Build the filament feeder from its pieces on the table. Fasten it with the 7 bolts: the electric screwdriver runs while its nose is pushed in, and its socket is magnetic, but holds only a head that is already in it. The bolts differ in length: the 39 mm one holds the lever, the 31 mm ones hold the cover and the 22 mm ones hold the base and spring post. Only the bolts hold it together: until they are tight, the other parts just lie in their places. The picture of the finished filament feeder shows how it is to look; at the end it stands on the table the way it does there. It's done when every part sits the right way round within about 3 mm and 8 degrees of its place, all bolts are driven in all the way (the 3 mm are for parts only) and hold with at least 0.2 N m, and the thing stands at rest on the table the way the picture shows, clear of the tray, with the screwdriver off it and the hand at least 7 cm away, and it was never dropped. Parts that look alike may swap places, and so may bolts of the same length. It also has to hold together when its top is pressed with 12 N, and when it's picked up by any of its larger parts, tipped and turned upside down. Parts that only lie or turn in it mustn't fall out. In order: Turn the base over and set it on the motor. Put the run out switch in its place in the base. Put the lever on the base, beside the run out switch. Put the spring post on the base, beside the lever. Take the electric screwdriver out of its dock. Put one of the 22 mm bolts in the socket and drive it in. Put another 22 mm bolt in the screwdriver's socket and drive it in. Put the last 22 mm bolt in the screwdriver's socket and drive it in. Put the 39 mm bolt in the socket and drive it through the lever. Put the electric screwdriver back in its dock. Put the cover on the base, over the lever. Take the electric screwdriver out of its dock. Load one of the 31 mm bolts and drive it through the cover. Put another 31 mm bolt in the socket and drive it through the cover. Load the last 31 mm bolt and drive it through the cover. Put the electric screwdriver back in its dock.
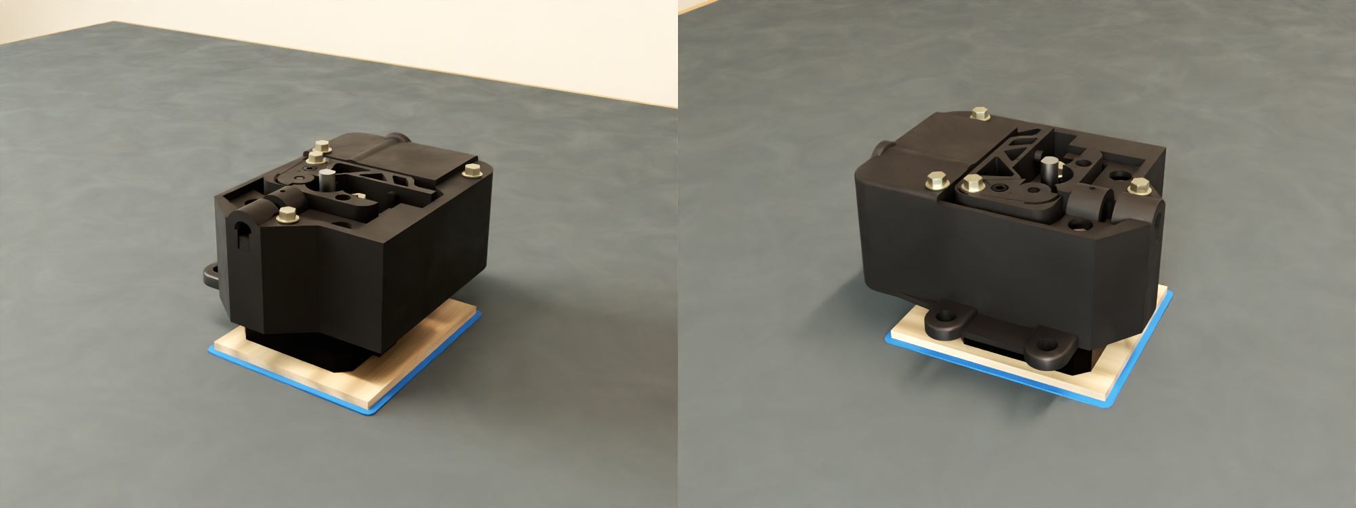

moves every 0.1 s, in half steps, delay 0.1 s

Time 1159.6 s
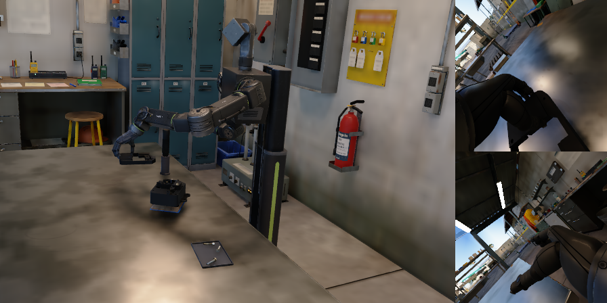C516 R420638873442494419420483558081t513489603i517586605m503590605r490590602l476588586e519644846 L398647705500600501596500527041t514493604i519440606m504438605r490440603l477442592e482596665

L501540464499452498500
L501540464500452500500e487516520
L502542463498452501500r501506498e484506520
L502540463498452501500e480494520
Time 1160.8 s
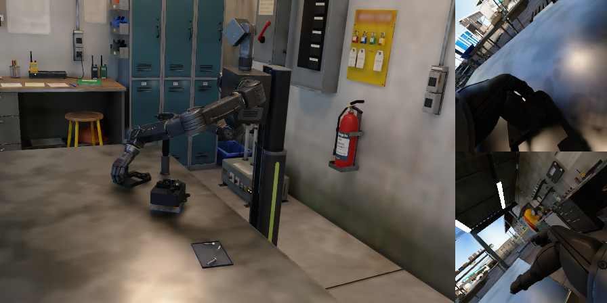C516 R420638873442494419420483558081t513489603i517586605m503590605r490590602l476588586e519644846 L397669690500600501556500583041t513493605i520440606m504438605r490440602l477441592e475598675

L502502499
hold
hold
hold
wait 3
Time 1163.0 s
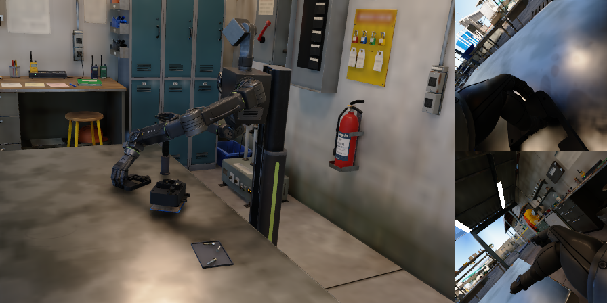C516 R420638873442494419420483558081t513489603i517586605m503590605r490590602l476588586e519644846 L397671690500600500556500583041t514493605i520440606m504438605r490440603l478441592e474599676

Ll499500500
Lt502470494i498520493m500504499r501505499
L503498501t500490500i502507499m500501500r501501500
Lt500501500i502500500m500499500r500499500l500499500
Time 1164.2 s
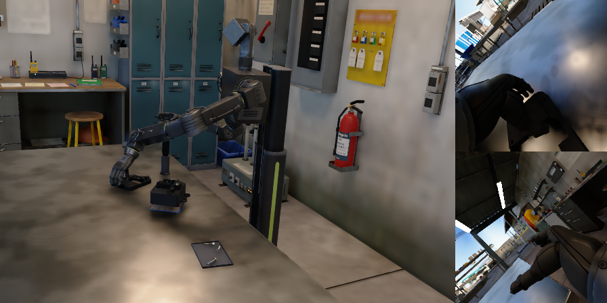C516 R420638873442494419420483558081t513489603i517586605m503590605r490590602l476588586e519644846 L397671690500600500556500583067t513502604i519423605m504423605r490424603l478424591e474599676

Lt500499501
Lr500499500
hold
L502496499
L503486498
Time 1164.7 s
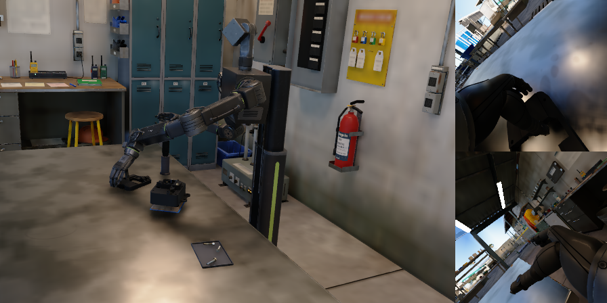C516 R420638873442494419420483558081t513489603i517586605m503590605r490590602l476588586e519644846 L397671690500600500556500583071t513503605i518419605m504419605r489419602l477421590e474599676

L503472498
L502458499e495472489
L502452499e492460491
L502454499
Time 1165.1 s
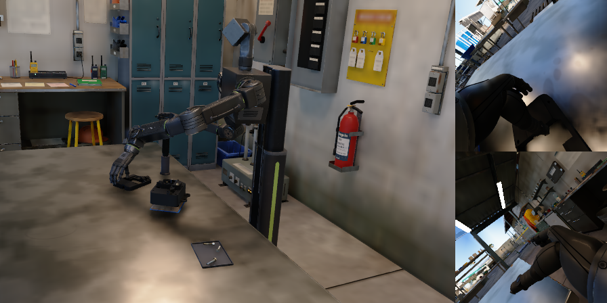C516 R420638873442494419420483558081t513489603i517586605m503590605r490590602l476588586e519644846 L397667690500600500556500583071t513502605i518419605m504419605r489419602l477421590e474597675

L503460498e493462493
L503474501
hold
L503494501
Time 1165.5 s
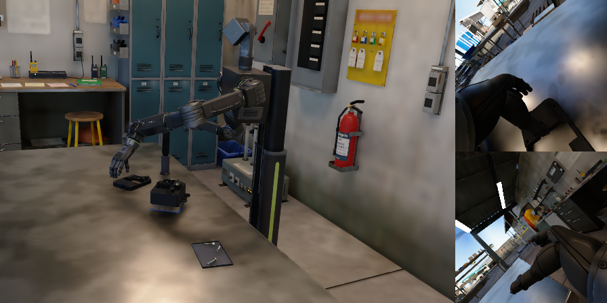C516 R420638873442494419420483558081t513489603i517586605m503590605r490590602l476588586e519644845 L397661690500600500556500583071t513502605i518419605m504419605r489419602l477421590e473590673

hold
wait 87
E504500
E522501
E550502
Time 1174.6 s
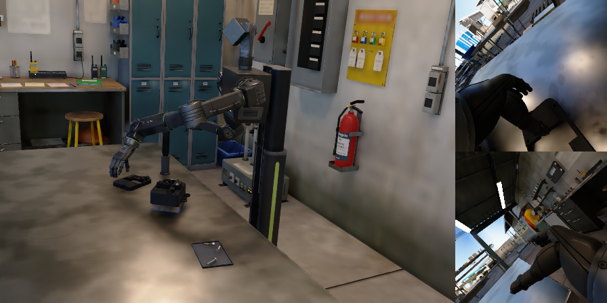C516 R420638873442494419420483558081t513489603i517586605m503590605r490590602l476588586e519644845 L397660690500600500556500583071t513502605i518419605m504419605r489419602l477421590e473590673

E583503
E613504
E636505
E650506
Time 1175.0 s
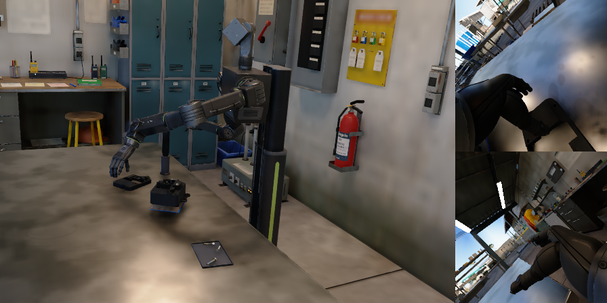C516 R420638873442494419420483558081t513489603i517586605m503590605r490590602l476588586e519644845 L397660690500600500556500583071t513502605i518419605m504419605r489419602l477421590e473590673

E653506
E646505
E627504
E600504
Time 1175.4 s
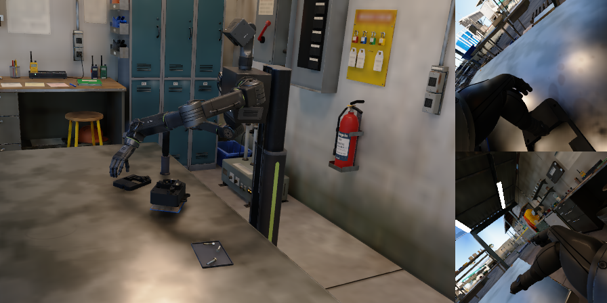C516 R420638873442494419420483558081t513489603i517586605m503590605r490590602l476588586e519644845 L397660690500600500556500583071t513502605i518419605m504419605r489419602l477421590e473590673

E565503
hold
hold
hold
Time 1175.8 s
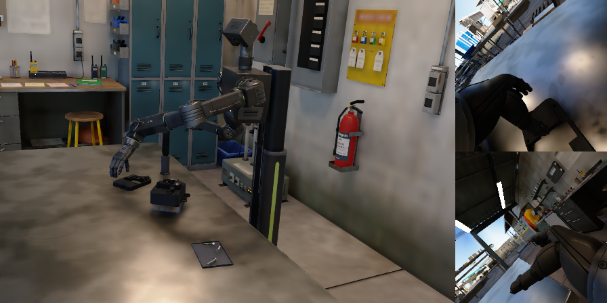C516 R420638873442494419420483558081t513489603i517586605m503590605r490590602l476588586e519644845 L397660690500600500556500583071t513502605i518419605m504419605r489419602l477421590e473590673

hold
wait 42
Lt500501500i500498500
Lt500508499i500490497m500495499r500498500l499497499
Lt500518494i500480491m500484495r500490497l499494498
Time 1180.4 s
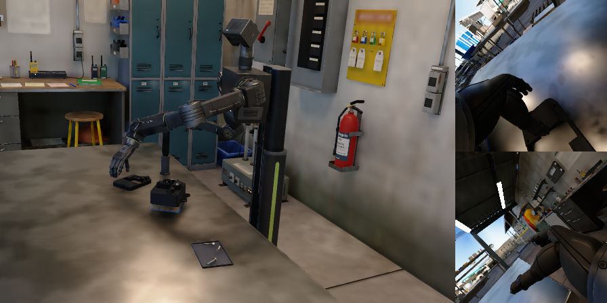C516 R420638873442494419420483558081t513489603i517586605m503590605r490590602l476588586e519644845 L397660690500600500556500583071t513503605i518419605m504419605r489419602l477421590e473590673

Lt498523489i500479489m500478491r500480492l499487492
Lt499520486i500481487m500479489r500477489l498481487
Lt499512490m500487492l498481485
Lt501505495i500494495m500491494r500490493
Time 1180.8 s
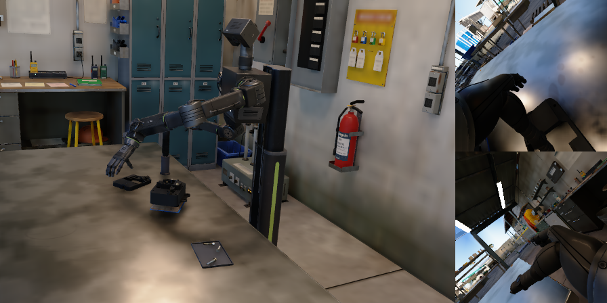C516 R420638873442494419420483558081t513489603i517586605m503590605r490590602l476588586e519644845 L397660690500600500556500583081t512528593i518394592m504396595r489397593l476406582e473590673

Lt501502498r500494496
Ll499496496
Ll499496495
hold
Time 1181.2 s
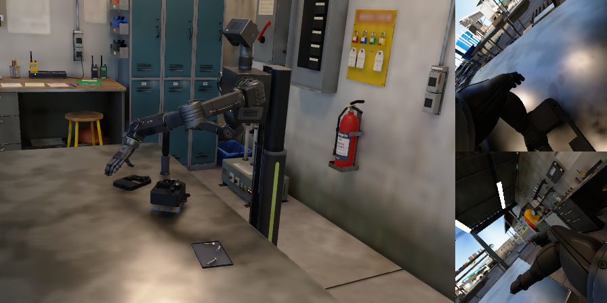C516 R420638873442494419420483558081t513489603i517586605m503590605r490590602l476588586e519644845 L397660690500600500556500583081t513531589i518390589m504389591r489389588l474397572e473590673

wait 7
Lt500499500i500501501m500501501r500502501l500501501
L503498500500504500500t500496504i500505504m500505504r500506504l501504505
L504498501500512500500r500505504e501488493
L507498504499524501500t500496503i500504503m500504503
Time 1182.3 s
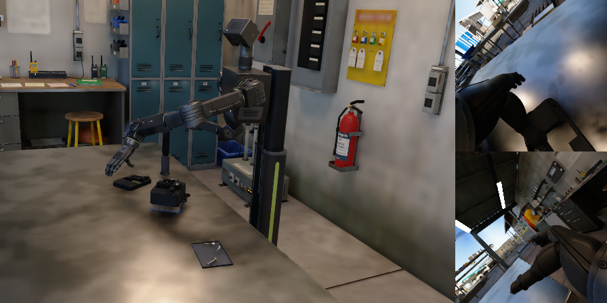C516 R420638873442494419420483558081t513489603i517586605m503590605r490590602l476588586e519644845 L397660690500600500557500582081t513530590i518392591m504391592r489391590l474396571e473590673

L513500506499534501500i500500501m500501500l501501501
L515500508500542500500t500490506i500504503m500503501
L515498508500544500500t501479510i500511505m500507502
L515498508500546500500t501474510i499514506m500509503
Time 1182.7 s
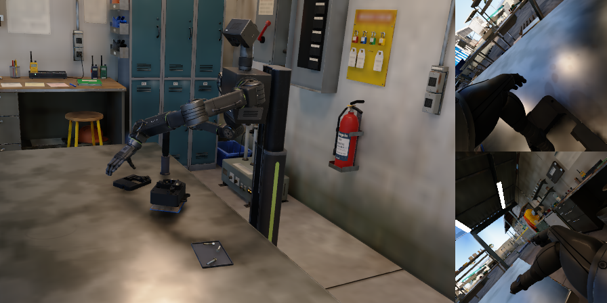C516 R420638873442494419420483558081t513489603i517586605m503590605r490590602l476588586e519644846 L399660692500600500572500569081t513522596i518397595m504396595r489394592l475398574e475588669

L515500508500546500500t500508495i500496498m500498500
L515500508501546501500m500494499e521488473
L515500508501546501500
L515500508501546501500
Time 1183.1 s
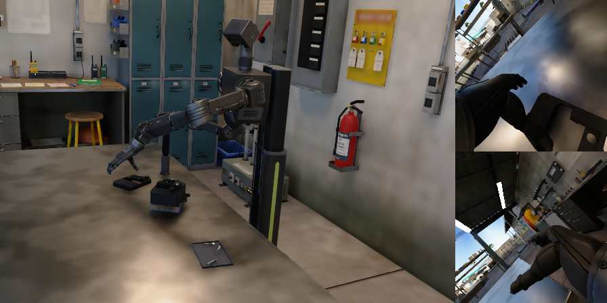C516 R420638873442494419420483558081t513489603i517586605m503590605r490590602l476588586e519644846 L401660693499600500588501547081t513522596i518397595m504396596r489394592l475398574e479586665

L515500511501546501500
L515500511500546500500
L515500511500546500500
L515500508500546500500
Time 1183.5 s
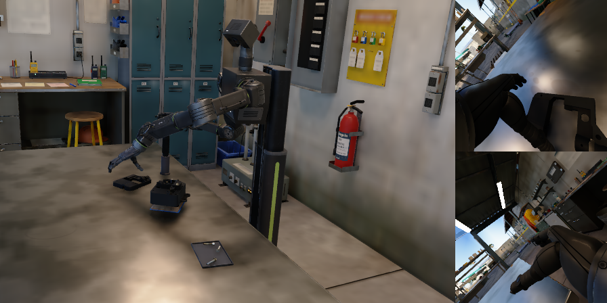C516 R420638873442494419420483558081t513489603i517586605m503590605r490590602l476588586e519645846 L403661695499600500597501525081t513526594i518396594m504395596r489394592l475398574e483585661

L515498508501546501500e512482487
L513498506501546501500
L515500508501546501500
L513500509500546500500
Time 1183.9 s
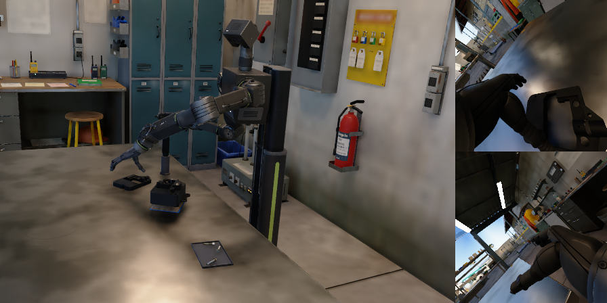C516 R420638873442494419420483558081t513489603i517586605m503590605r490590602l476588586e519645846 L406661697499600500600501495081t513526594i518395594m504395596r489394592l475398574e485582658

L513500509500546500500
L513500509500546500500
L515500508501544501500e494478503
L512506508501542501500e497494503
